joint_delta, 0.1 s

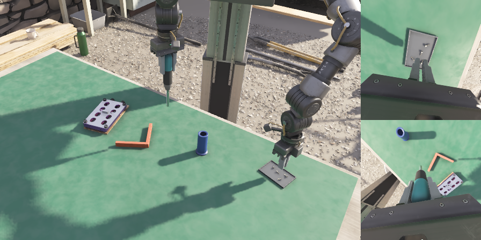R joints 95 20 -115 129 -68 -11 -32, 377 -154 314, 0 0 -100, 74 -67 0, 33. L joints 70 26 -132 73 -36 -4 -163, 484 307 55, 0 0 -100, -82 57 1, 8. Torso joints 945. Base. Camera 1385 147 926, -76 -19 -63, -25 97 2

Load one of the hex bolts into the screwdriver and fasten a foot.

R501500501501500501501467 L477484492458518514473501 B500500500
